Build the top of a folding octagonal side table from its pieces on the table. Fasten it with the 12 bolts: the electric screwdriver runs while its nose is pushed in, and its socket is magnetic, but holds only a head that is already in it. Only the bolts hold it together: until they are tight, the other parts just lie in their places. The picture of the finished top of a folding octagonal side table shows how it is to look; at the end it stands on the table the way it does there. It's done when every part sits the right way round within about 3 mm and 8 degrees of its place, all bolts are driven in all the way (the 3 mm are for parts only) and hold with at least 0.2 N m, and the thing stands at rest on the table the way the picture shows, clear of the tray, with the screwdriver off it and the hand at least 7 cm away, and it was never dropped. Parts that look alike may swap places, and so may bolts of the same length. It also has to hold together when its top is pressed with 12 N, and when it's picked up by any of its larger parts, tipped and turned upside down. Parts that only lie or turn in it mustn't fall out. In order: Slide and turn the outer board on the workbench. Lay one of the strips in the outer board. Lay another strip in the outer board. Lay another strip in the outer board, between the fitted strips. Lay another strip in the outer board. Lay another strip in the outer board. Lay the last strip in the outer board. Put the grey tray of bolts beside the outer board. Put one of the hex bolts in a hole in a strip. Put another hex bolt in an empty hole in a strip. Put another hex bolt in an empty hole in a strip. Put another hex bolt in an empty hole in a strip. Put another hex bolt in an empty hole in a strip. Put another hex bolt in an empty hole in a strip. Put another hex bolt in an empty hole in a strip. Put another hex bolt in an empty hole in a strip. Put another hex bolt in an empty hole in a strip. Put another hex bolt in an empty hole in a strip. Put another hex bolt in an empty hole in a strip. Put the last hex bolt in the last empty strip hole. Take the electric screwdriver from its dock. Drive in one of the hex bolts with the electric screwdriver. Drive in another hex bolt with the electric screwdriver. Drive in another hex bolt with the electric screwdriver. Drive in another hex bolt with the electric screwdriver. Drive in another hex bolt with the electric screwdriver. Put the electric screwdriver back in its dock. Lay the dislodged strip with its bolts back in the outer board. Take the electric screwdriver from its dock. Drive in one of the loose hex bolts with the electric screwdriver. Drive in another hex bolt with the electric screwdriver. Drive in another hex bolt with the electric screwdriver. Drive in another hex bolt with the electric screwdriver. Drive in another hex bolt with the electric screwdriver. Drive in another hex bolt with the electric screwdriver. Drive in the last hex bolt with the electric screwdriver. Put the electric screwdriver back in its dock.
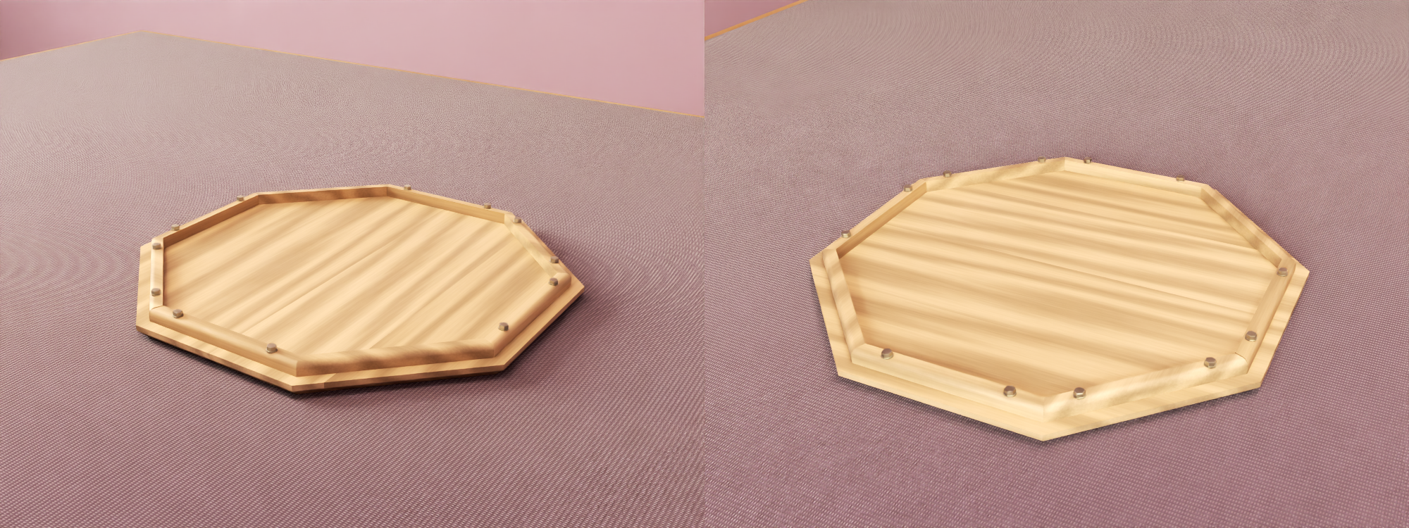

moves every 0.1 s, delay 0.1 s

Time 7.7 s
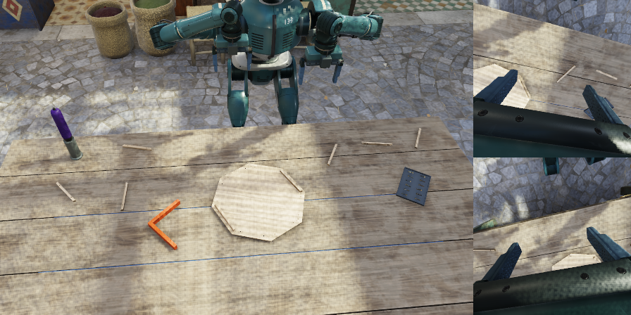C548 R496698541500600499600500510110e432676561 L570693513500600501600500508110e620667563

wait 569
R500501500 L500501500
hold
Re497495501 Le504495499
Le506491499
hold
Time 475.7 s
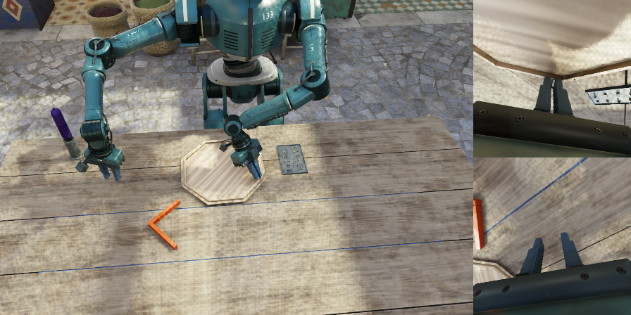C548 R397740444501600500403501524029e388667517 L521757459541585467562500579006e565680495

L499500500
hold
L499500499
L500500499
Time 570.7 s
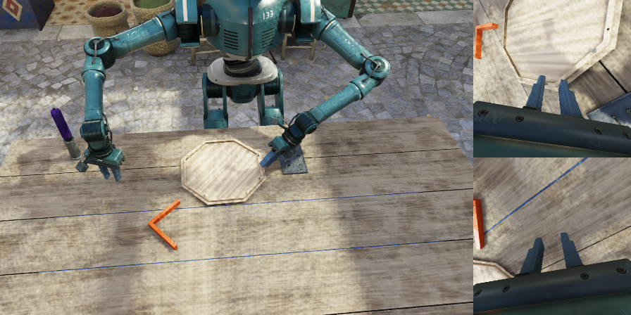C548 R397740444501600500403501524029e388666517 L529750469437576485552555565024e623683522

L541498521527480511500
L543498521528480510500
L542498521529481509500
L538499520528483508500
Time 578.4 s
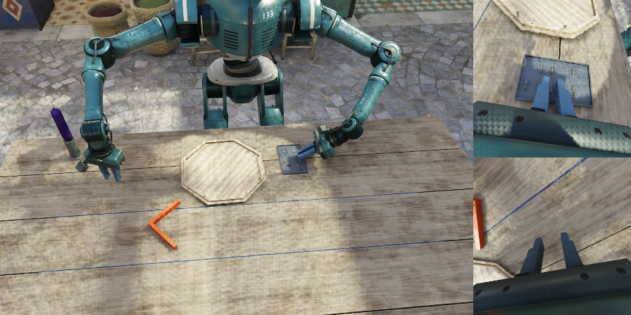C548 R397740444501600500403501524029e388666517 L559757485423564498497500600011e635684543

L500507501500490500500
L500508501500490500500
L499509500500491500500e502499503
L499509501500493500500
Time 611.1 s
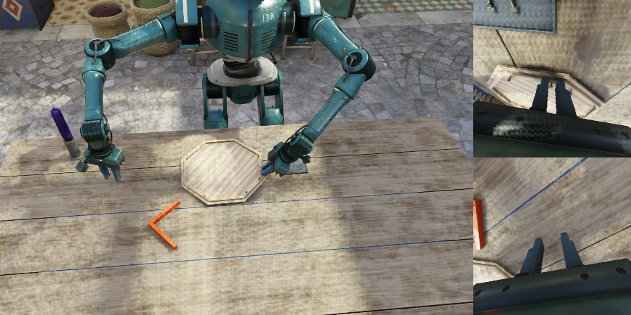C548 R397740444501600500403501524029e388668517 L524759468449585515485508401013e597665499

R505500502500498499500 L500495500
R512501504499496498500 L503488499
R523502506499493496500 L508481499499501499500
R533503508498489495500 L517478499498504498500e517488508
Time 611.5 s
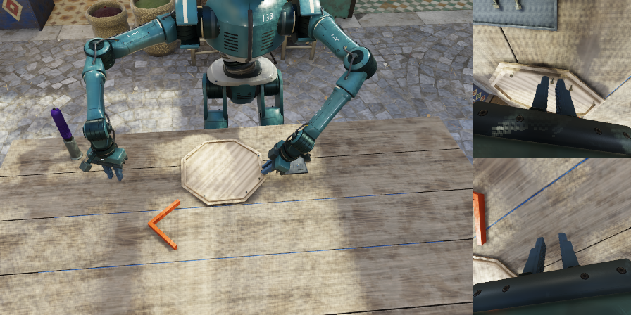C548 R402741445504600500402504519023e387668518 L525754468449585514485508401013e598661499

R544504509498486494500 L531483499495508496500
R550504511497484493500 L544490498493511495517e526493515
R553504512497483492500e500504500 L550494499492514494500e529498518
R551503513497483491500 L552495499492514494500
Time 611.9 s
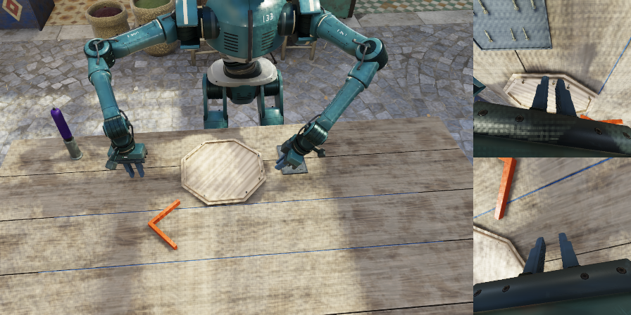C548 R425743450515599497401515493023e386670519 L545749468459590513468499405013e609659505

R551502512497483491500 L553494498492514494500e527497520
R550505514497483492500 L553496499492514494500e526502521
R550503514497483492500 L552494498492515493500
R550502515496483492500 L552493497492515493500
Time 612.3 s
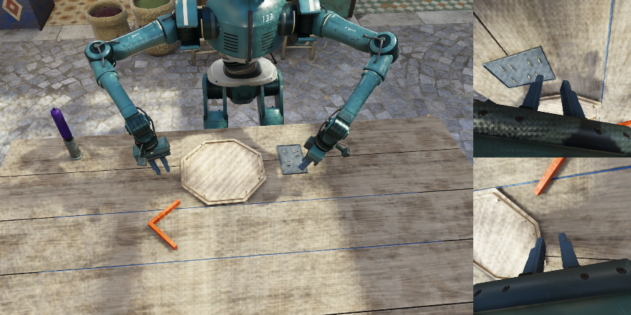C548 R446744456527596498408525469023e388671517 L567747467469595509449492414030e620658514

R550503514495484492500 L551493497493514493500
R551503514494484492500e508504490 L551494497494514493500
R551503514493484492500 L551494498495515493500e516503519
R550503514493484492500 L551493498495515493500
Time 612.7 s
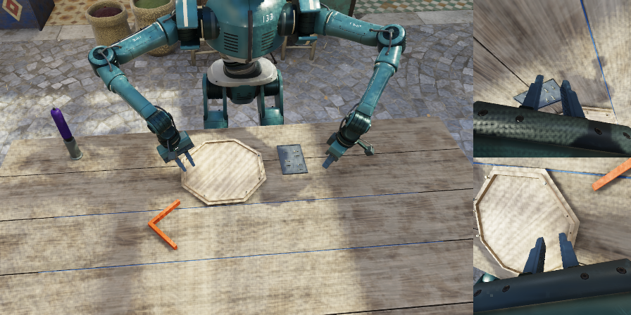C548 R468745462538592497422531446023e391673513 L589744466480598506431491428030e627656522

R551504514493484492500e513509487 L552494499495515492500
R551502513492484491500 L552492497495515492500e510496514
R551504512492485491500 L552495498496515492500
R550505512492485492500e519512483 L550497499496514493500
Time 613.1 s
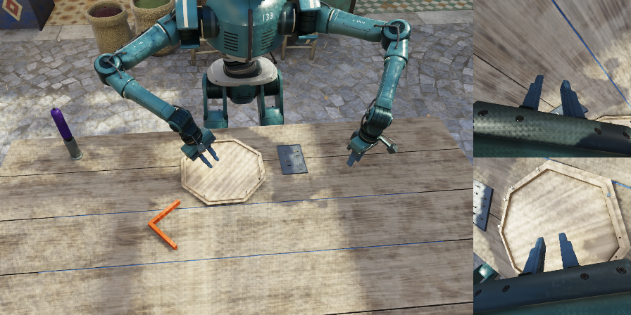C548 R489746467550587497440532427023e397678507 L611742466492600503416495445030e632657529

R551502512491485492500 L543494498496513494500
R551501514491486492500 L534495499497510495500
R550501515490486492500 L523496499498507496500
R550501514489486492500 L513498499499504497500
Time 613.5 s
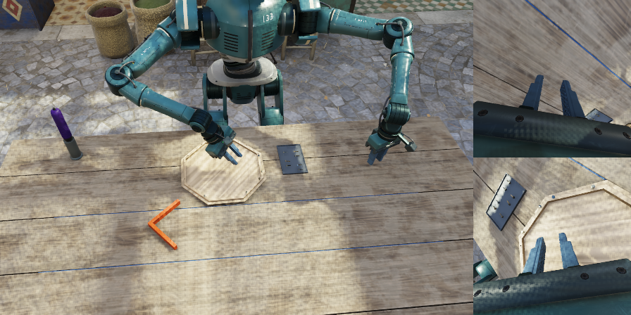C548 R511747473559580497461526412023e407683500 L624740465499600499410498457030e634656533

R550501514489487492500 L506500499
R550501514489488492500e529513487
R549502514488488492500
R550502514488487492500
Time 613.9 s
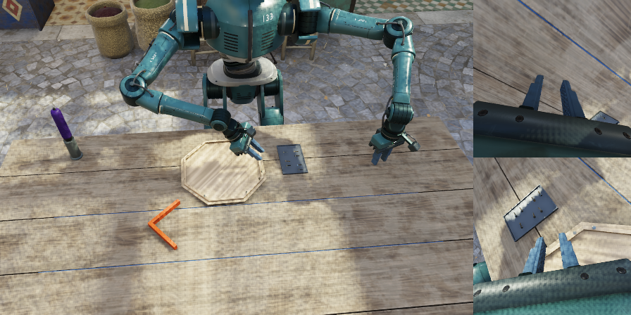C548 R529747478568574496478515404023e419689495 L625740465499600499409499458030e634656533

R550503515488487492500
R547504513489488493500
R537509510491491495500
R525513506494494496500e521510499
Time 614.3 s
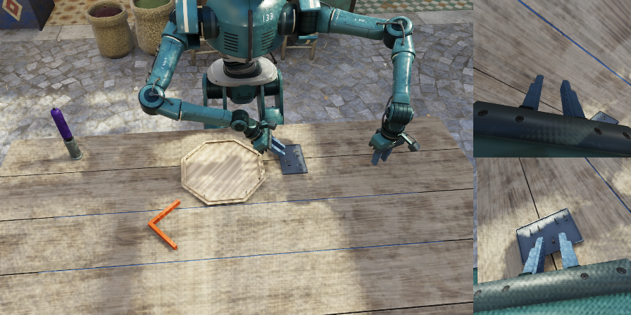C548 R550750485575566498497501400023e433697492 L625740465500600499409499458030e634656533

R512516503
R503515500499499499500
R500511500
R499506499
